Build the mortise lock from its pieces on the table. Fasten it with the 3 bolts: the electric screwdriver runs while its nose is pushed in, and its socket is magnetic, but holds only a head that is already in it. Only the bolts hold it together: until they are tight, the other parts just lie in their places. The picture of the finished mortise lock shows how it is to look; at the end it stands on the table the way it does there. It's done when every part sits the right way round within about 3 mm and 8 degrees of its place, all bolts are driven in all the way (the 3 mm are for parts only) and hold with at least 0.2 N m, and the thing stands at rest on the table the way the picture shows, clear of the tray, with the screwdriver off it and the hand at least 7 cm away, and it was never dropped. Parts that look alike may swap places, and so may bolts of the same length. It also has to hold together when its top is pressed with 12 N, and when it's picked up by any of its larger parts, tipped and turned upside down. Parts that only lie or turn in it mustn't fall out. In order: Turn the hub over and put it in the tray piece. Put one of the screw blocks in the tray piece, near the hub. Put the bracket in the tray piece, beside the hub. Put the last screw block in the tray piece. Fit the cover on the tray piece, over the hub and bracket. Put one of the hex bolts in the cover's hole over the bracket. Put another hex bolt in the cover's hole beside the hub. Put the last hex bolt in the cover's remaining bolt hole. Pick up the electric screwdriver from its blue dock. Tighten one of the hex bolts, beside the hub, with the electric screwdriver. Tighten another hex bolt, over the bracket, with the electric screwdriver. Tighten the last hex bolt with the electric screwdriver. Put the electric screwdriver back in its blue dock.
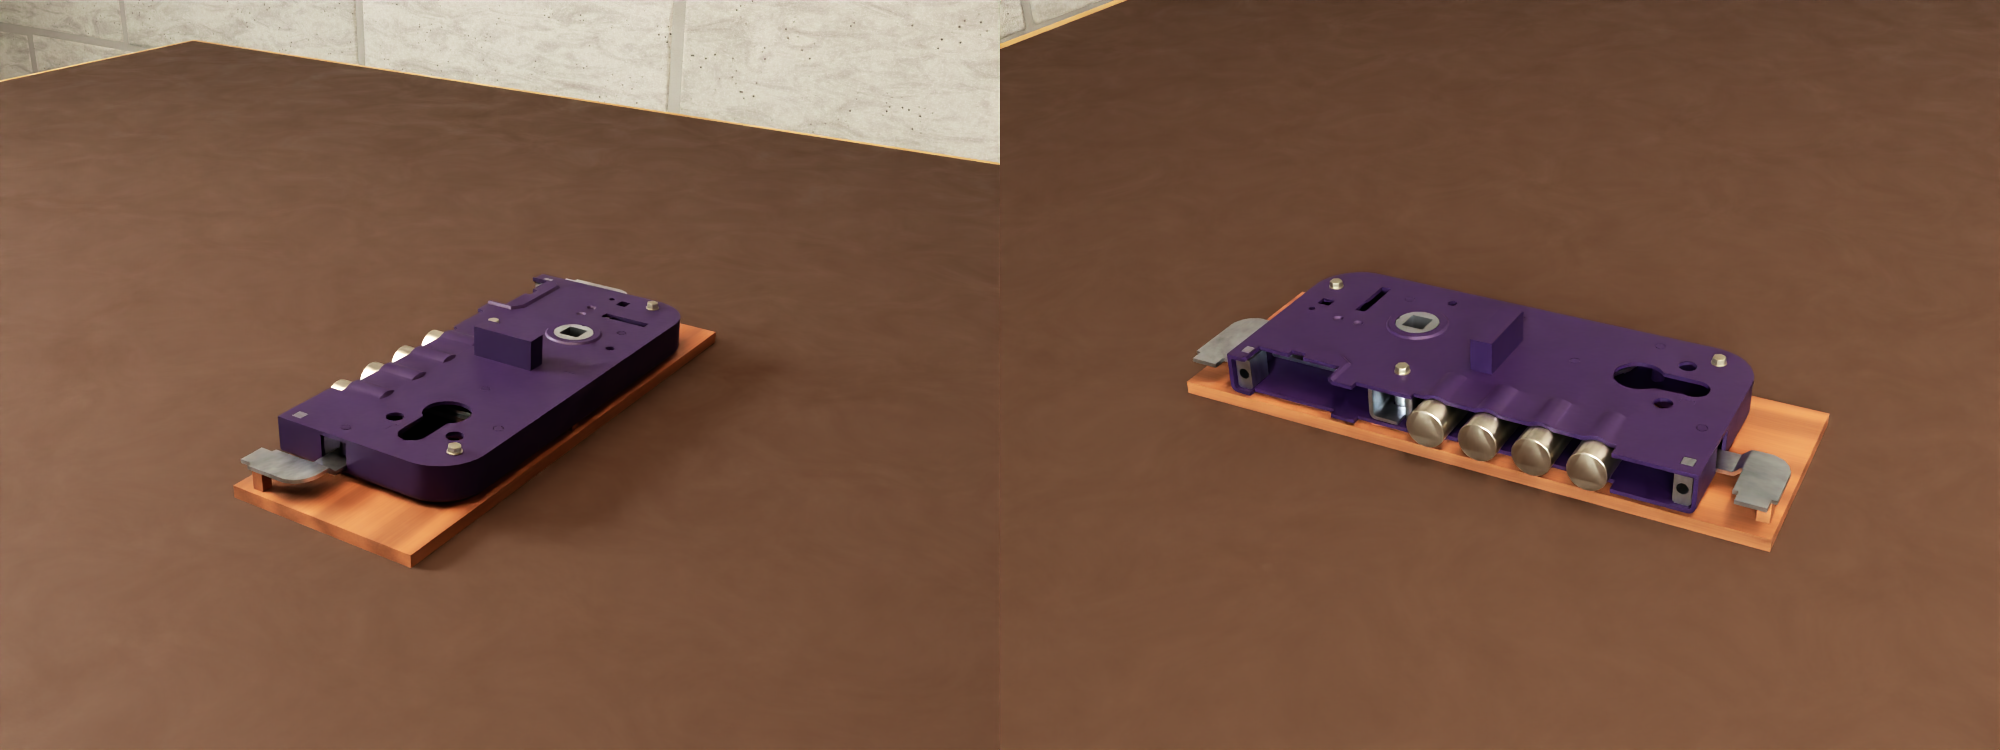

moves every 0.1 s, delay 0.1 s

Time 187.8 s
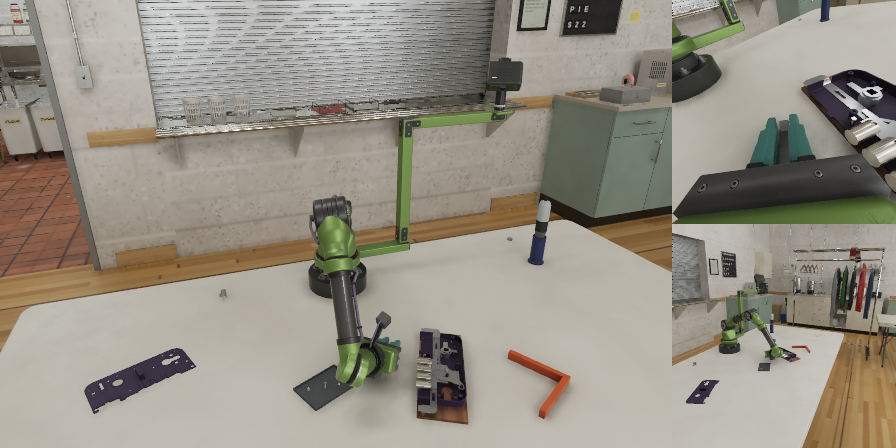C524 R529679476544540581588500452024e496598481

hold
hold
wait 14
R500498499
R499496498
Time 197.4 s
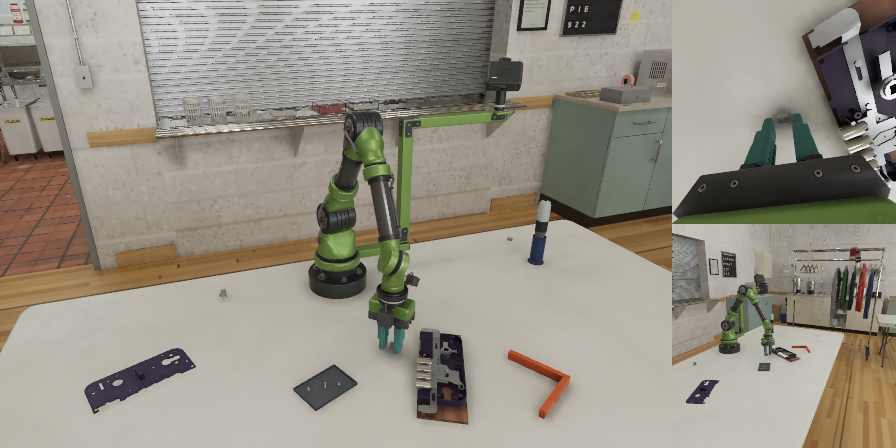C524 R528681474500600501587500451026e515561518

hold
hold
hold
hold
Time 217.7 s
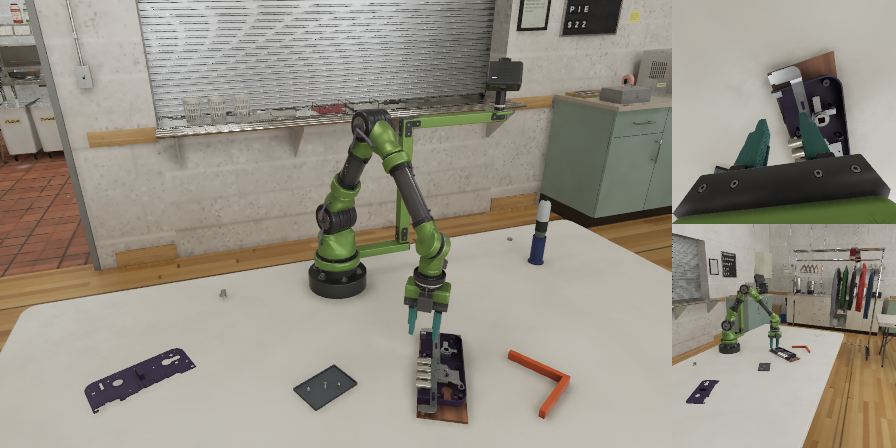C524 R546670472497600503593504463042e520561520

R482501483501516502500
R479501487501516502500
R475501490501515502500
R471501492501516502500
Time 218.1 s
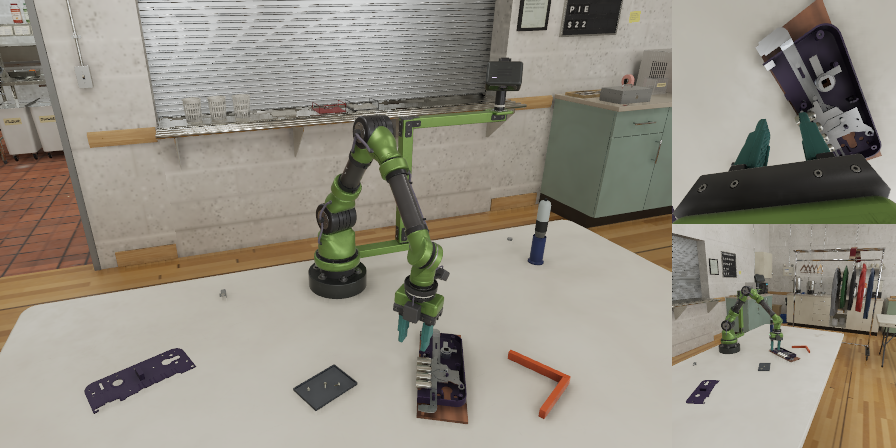C524 R537671465495600506581508442042e520563516

R468501495501516502500
R466500497501515502500
R464500499501515502500
R461500502501516503500
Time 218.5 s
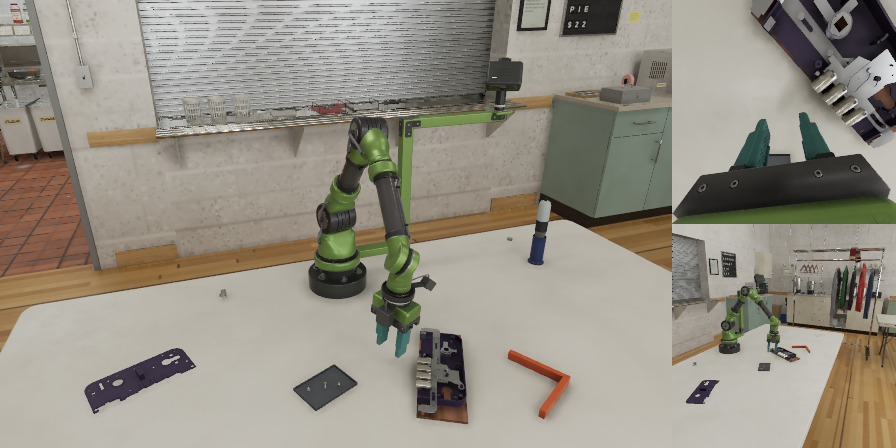C524 R525671463494599509567511427042e517563515

R458499505501516503500
R457500507501515503500
R456501510501515503500
R455501512501515503500
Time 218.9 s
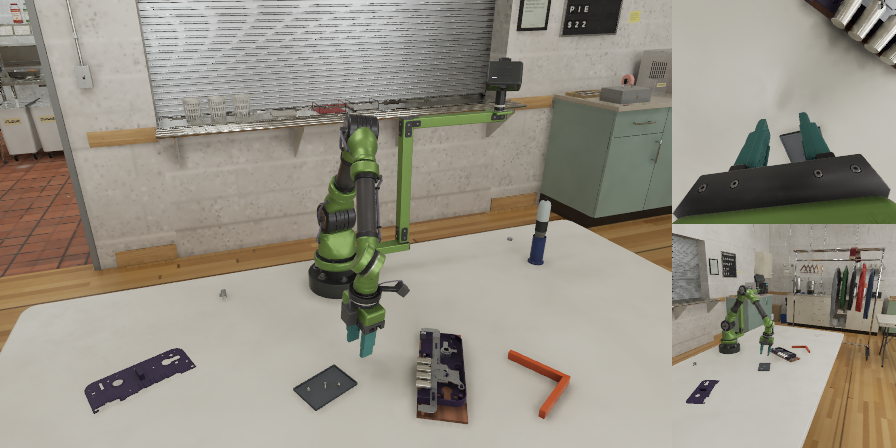C524 R505671465492599513545515412042e511562515

R454500514501515503500
R454499516501516504500
R453499517501516504500
R453500517501515504500
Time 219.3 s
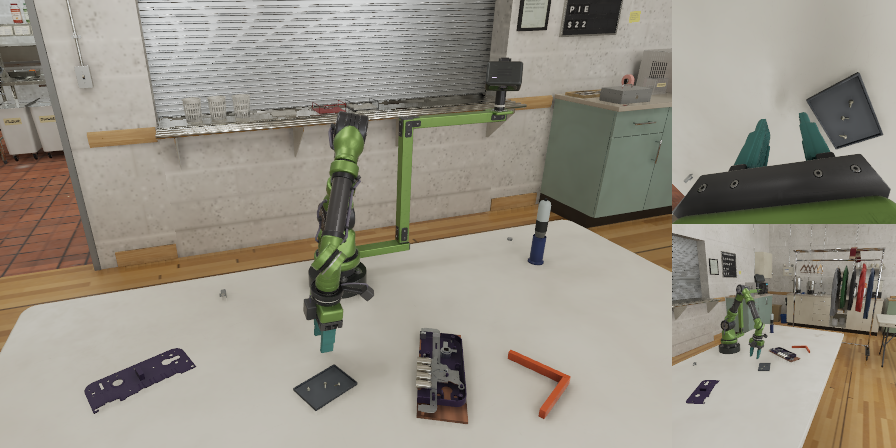C524 R484671471491598516522517404042e506561516

R454501517501515504500
R455500519501515504500
R456499522501515504500
R457499524501515504500
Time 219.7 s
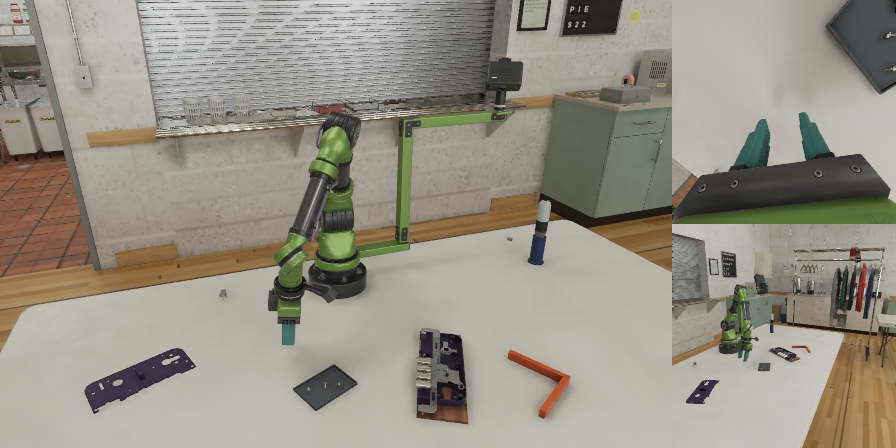C524 R467671478490598519501519402042e502561515

R458500525501515504500
R459501525500515505500
R460502526500515505500
R462501526501515505500
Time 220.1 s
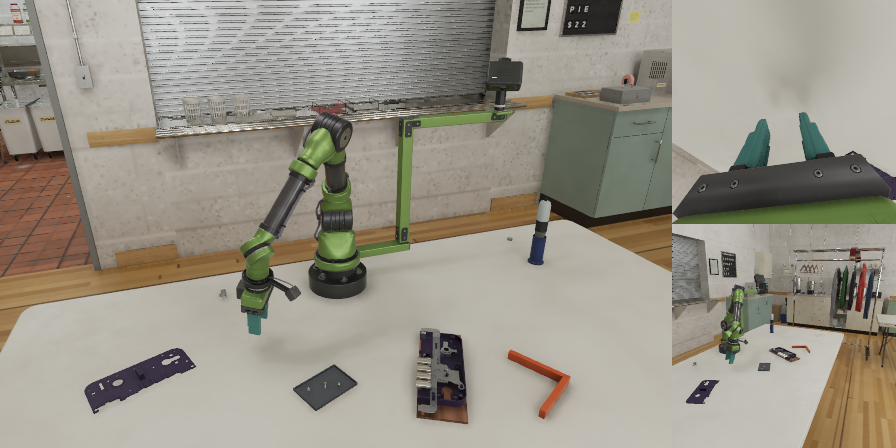C524 R448671488489597522478519404042e496562513

R464500526501515505500
R468499527500515505500
R471499528500515505500
R474500528501515505500
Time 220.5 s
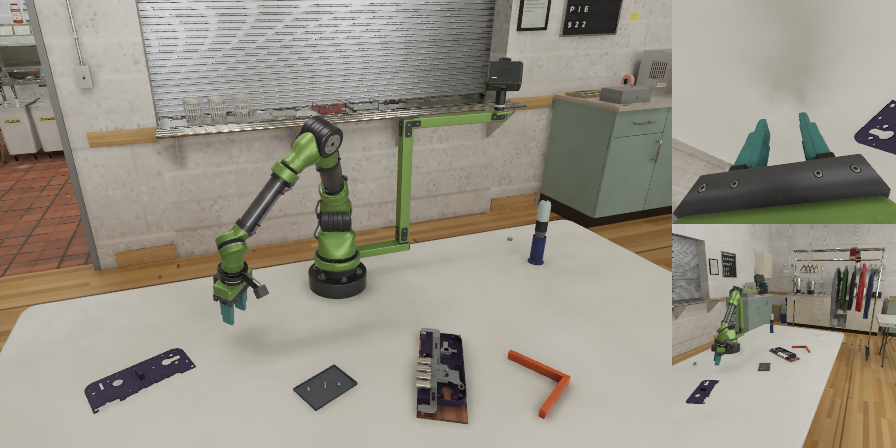C524 R431671501488596525452517414042e489564511

R477501528501515506500
R481500528500515506500
R484500528500515506500
R488500528500515506500
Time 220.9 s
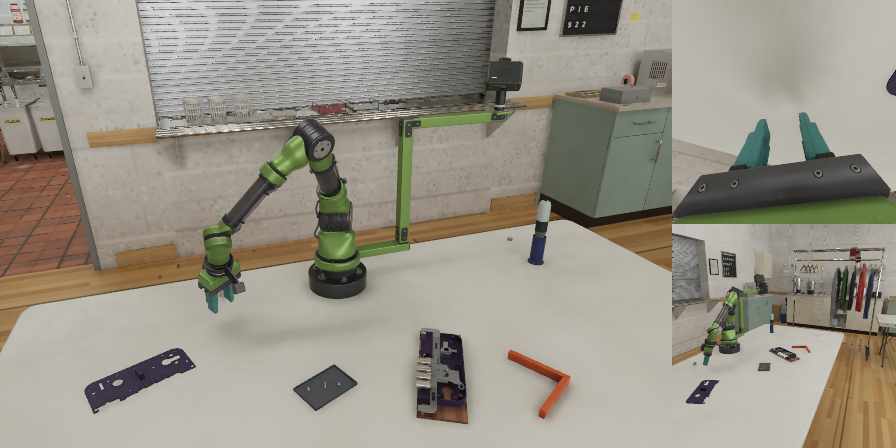C524 R421671514486595529433512427042e486565509

R493500528500514505500
R498501527500514505500
R502501526500514506500
R506501524500514506500
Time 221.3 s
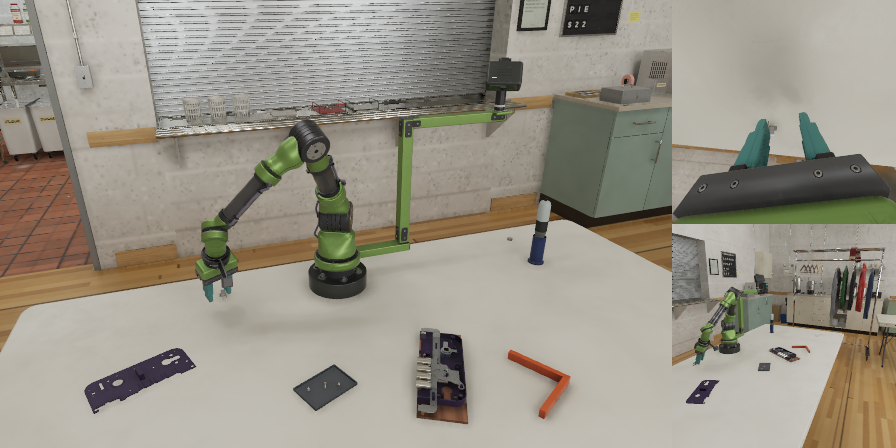C524 R418671526485594532418506444042e485565509

R507504519500512505500
R506508513500508503500
R505510508500504502500
R502509504
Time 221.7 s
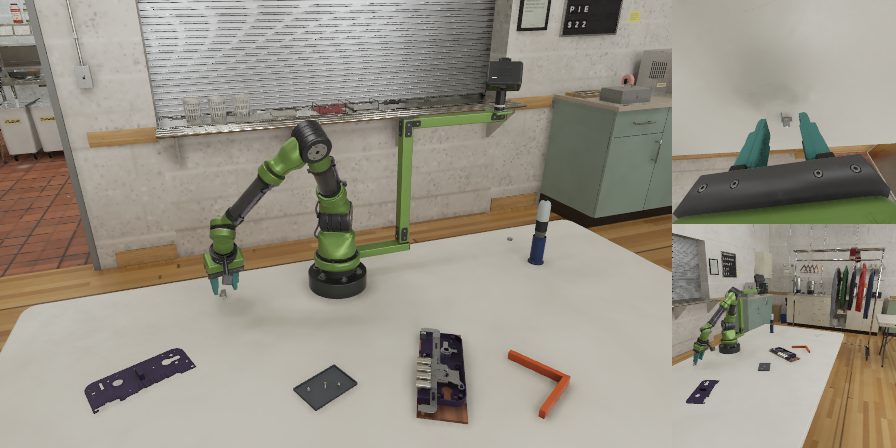C524 R421673533484593534410501456042e485566509

R500506501
hold
hold
hold
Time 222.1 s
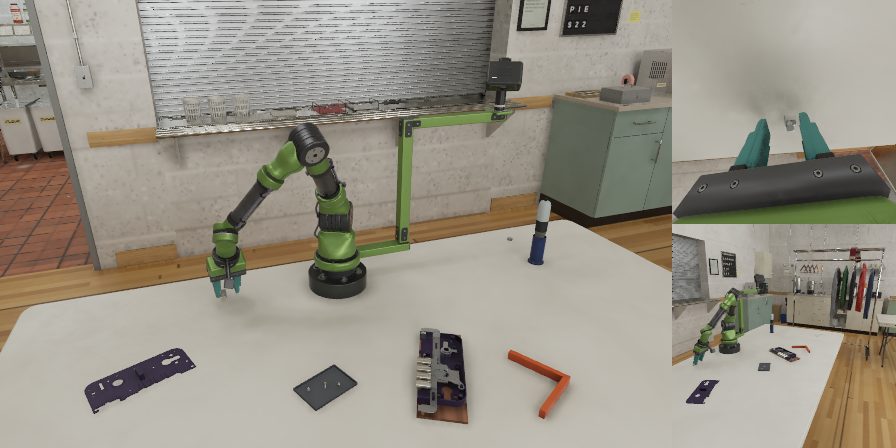C524 R421676534484593534410500457042e484567508

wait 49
R500501500
R500504501500502500500
R499507503501505500500
R498508503501505500500
R498508503500504500500
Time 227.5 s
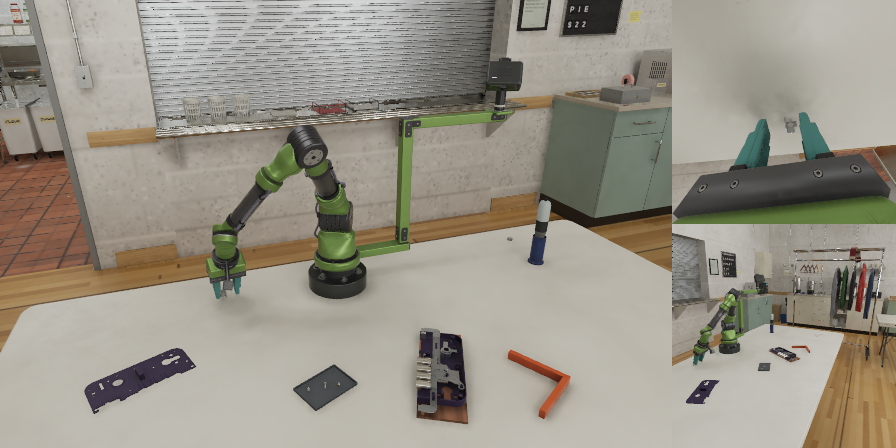C524 R421678535485592536408500462042e482569505

R498507502500503500500
R499505502500502500494
R500503501
hold
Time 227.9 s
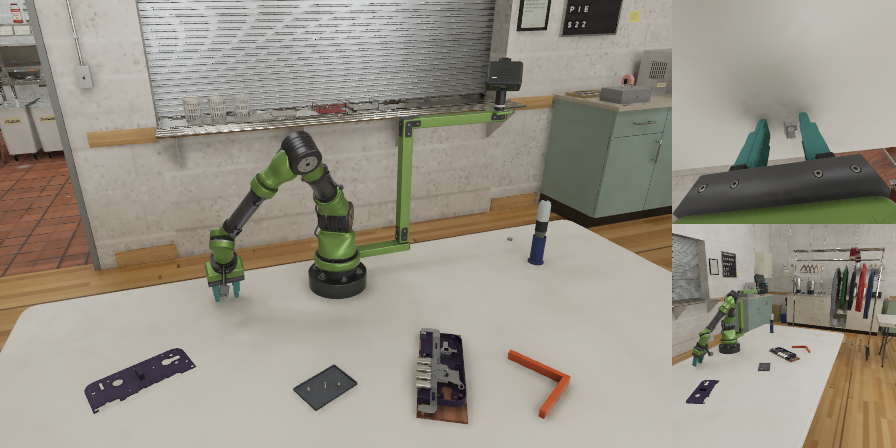C524 R420681536487592536406500465042e480571504

R500500500
R500500500500500500494
hold
R500500500500500500494
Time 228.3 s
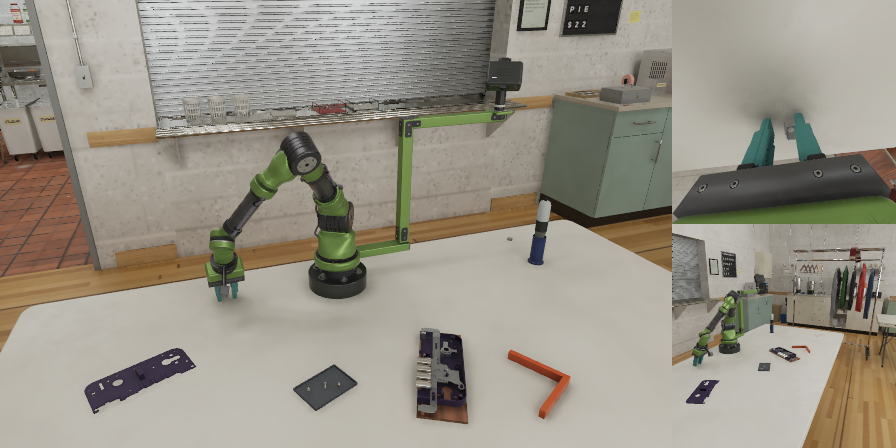C524 R420681535487592536406500465030e480571504

hold
R500500500500500500494
hold
R500500500500500500494
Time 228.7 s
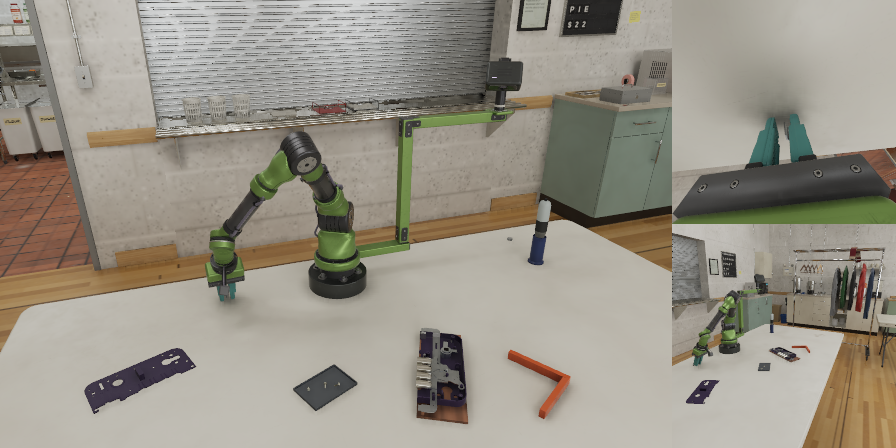C524 R420681535487592536406500465018e480571504

hold
R500500500500500500496
hold
R500500500500500500497
